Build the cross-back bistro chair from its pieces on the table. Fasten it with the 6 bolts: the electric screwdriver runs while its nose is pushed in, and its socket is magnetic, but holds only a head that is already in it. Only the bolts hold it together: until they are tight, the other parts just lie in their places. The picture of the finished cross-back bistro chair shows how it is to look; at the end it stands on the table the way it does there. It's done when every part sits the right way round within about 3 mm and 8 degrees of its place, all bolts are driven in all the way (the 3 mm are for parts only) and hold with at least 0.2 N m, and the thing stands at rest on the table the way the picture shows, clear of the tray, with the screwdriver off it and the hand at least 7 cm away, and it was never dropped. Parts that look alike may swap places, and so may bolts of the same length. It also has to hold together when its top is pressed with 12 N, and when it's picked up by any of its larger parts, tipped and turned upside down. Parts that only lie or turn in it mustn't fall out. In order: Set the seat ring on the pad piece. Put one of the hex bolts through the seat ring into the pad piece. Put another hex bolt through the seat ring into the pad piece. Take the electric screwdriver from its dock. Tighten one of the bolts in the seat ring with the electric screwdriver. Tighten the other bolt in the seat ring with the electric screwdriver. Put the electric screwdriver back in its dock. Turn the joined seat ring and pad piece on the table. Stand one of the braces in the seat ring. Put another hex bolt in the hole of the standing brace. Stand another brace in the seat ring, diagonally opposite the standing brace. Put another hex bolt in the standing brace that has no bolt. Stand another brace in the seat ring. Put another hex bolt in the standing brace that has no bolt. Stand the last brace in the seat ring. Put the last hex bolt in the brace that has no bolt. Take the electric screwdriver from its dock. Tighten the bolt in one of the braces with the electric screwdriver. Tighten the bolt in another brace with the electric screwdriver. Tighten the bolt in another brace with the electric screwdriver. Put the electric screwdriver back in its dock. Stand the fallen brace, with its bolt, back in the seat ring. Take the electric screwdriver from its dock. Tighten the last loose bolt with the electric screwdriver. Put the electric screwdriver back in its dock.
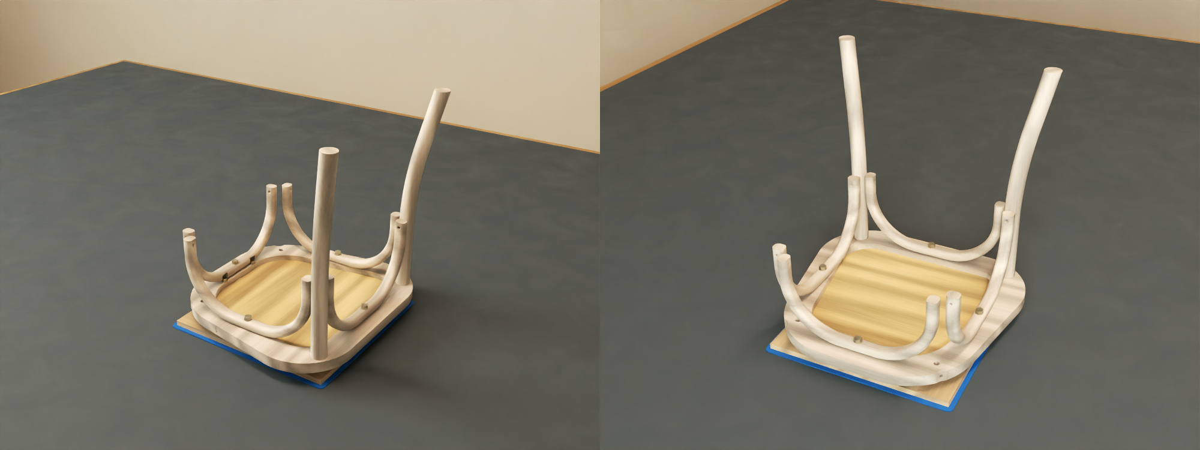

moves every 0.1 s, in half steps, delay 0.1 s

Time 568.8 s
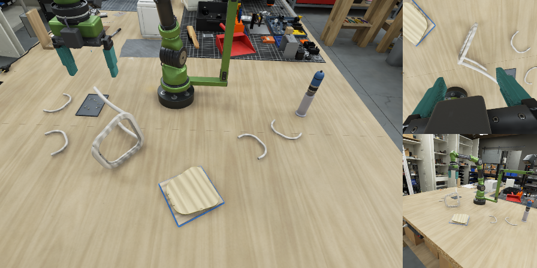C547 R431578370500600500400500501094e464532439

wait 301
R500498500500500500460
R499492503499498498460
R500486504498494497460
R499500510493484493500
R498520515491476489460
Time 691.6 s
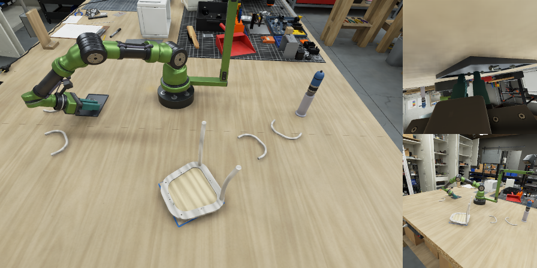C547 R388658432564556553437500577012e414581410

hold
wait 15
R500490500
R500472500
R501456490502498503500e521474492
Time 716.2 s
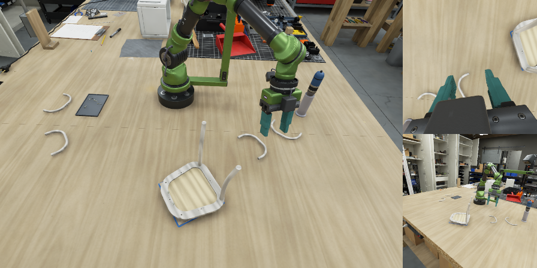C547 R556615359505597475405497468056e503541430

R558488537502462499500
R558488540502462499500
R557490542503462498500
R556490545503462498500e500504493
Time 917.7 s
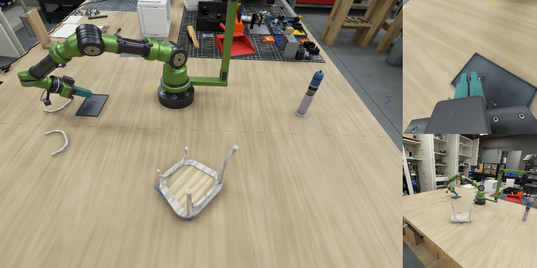C547 R377652446554567550568500427006e414575415

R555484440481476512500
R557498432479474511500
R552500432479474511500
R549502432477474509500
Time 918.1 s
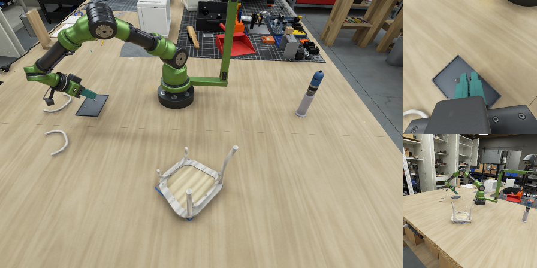C547 R387647434540578549580497440007e429559411

R547502428476472510500e558450514
R546502429475472509500
R544502430475474506500
R545502432475474506500
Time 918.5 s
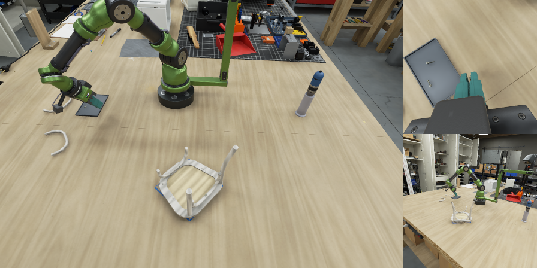C547 R398648419524588541591494459006e443549414

R548500433475472506500
R550500436474472504500
R549500439476472503500
R550500441475472501500
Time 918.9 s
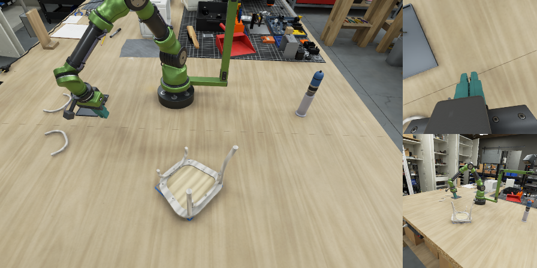C547 R408648404513595527598492480006e452542418

R553500441474472500500
R554500443474474500500
R556498446476474499500
R562498448476472499500
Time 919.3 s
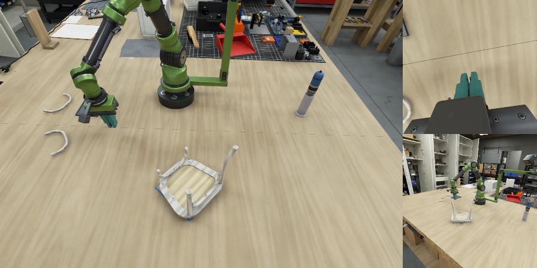C547 R420648392508599511600492503006e458538423

R564498448475472497500
R567496449475472494500
R569496448475472494500
R571494451475472494500
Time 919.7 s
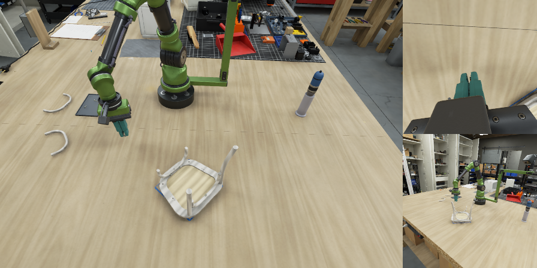C547 R434647380510599494596492525006e461536428

R572494453475472494500
R573494455476472491500
R574496456477474489500
R575494454477474489500
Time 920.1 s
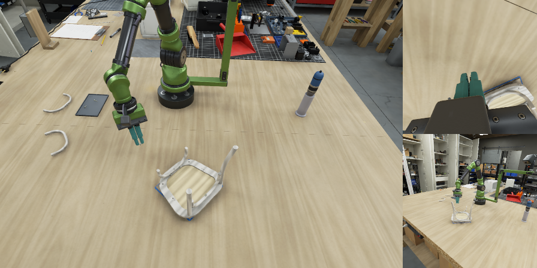C547 R449646370517596479588494546006e463535430

R578494452477472489500
R579494449477472489500
R575494446478474488500
R564502448483478487500e476518468
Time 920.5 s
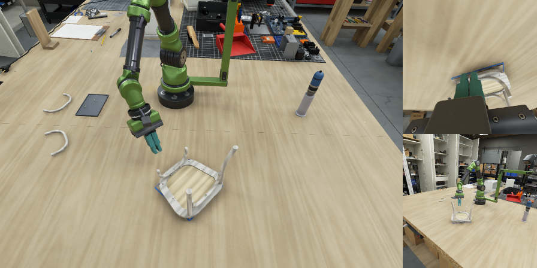C547 R466645359531590468576497564006e462535428

R550514455486482490500
R530522472491490494500
R511526491496496498500
R500520500
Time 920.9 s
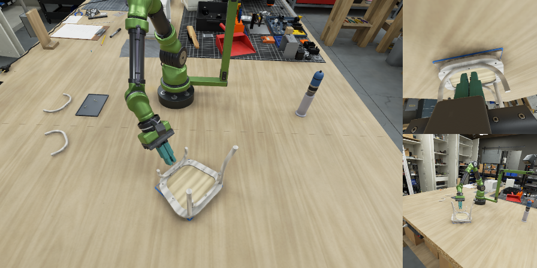C547 R478648350542583464567499574006e458540420

R498510501
hold
hold
hold
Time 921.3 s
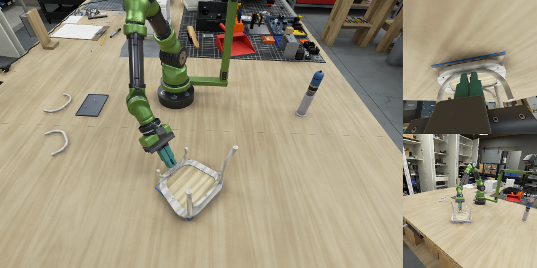C547 R478650350542583464567499574006e456541419

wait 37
R500502500
R500504500
R500506500
hold
R503504501
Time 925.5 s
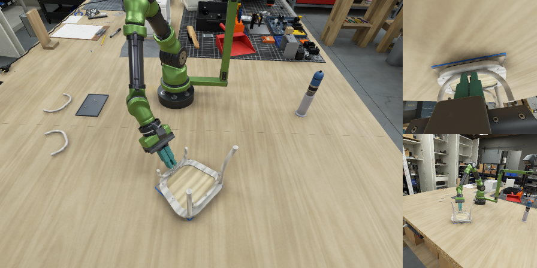C547 R478651350542583464567499575006e456541418

hold
R500502500
R499502498
R500502500
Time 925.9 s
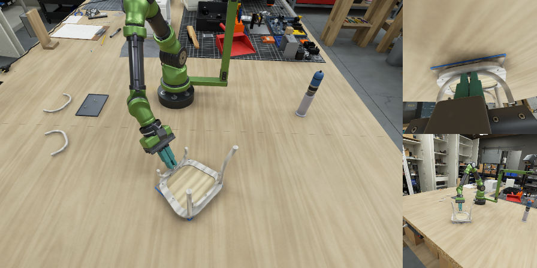C547 R478652350542583464567499574006e455541418

R500502500
R500502500
R500504500
hold
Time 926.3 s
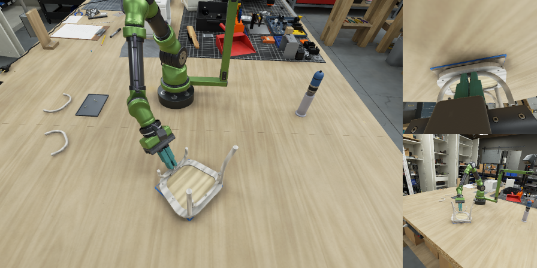C547 R478652350542583464567499575006e455542417

R498506501
hold
hold
hold
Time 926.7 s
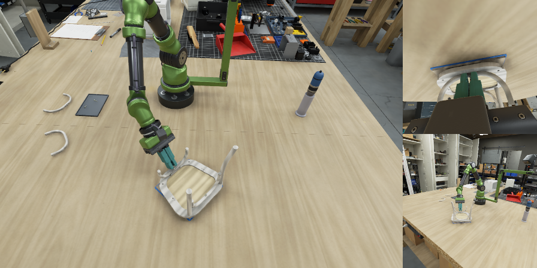C547 R478652350542583463567499575006e455542417

hold
hold
hold
hold
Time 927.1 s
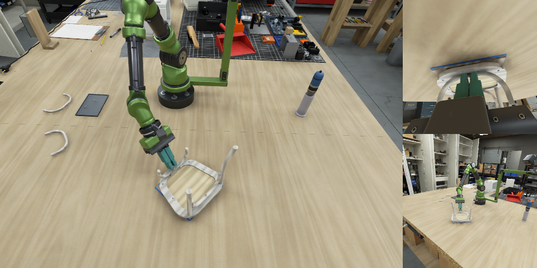C547 R478652350542583463567499575006e455542417

hold
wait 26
R498504501
hold
hold
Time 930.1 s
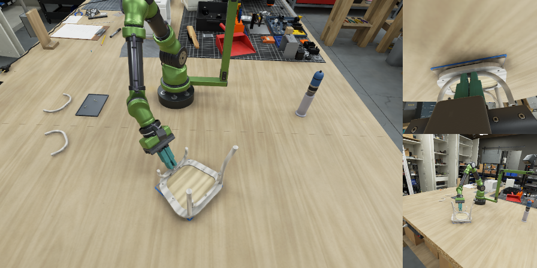C547 R477652350542583463567499574006e455542417

R500500500
hold
hold
R497500499
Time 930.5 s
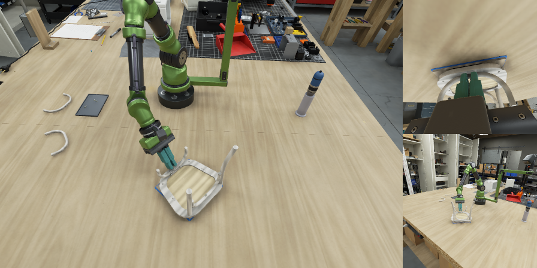C547 R478652350542583464567499574006e455542417

hold
R500502500
hold
hold
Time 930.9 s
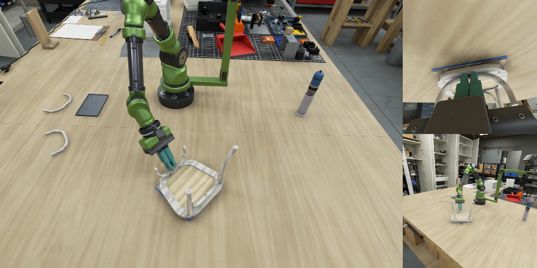C547 R477653350542583464567499574006e455542417

hold
hold
hold
hold
hold
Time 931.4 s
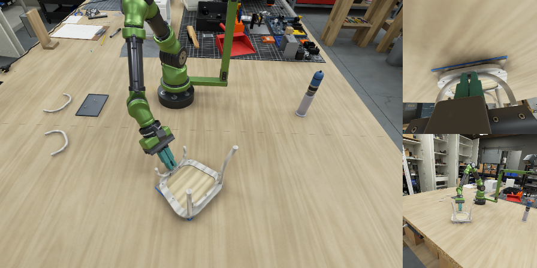C547 R477653350542583464567499574006e455542417

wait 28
R502502499
R503504501
R501506502
R500506500
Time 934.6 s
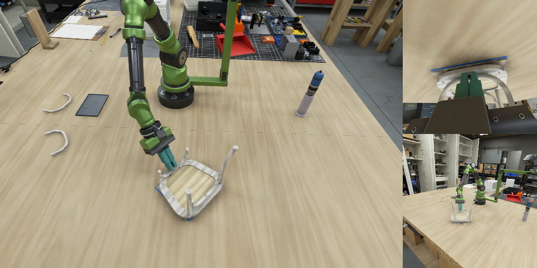C547 R478653350542583463567499574006e455542417

R500504500
R500504500
hold
hold
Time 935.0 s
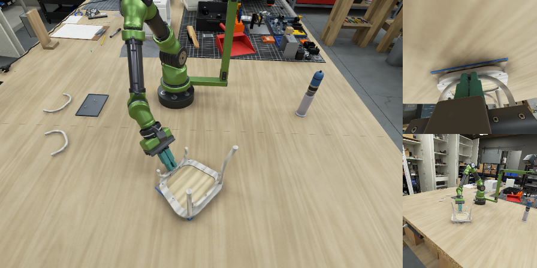C547 R478654350542583463567499574006e454543416

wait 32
R500500500500500500514
R500500500500500500505
hold
hold
hold
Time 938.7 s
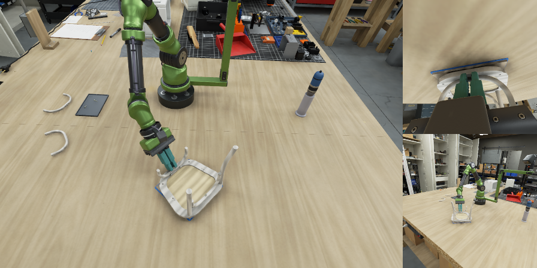C547 R478654350542583463567499574011e454543416

hold
hold
hold
hold
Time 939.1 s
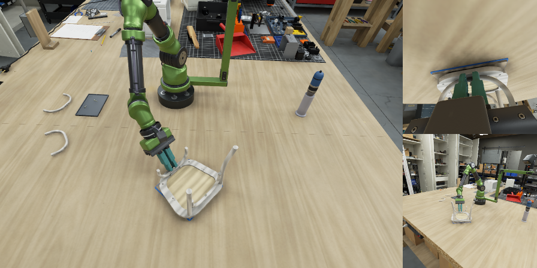C547 R478654350542583463567499574011e454543416

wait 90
R499490503
R494476506
R480462510499498503500
R457456515498494508500
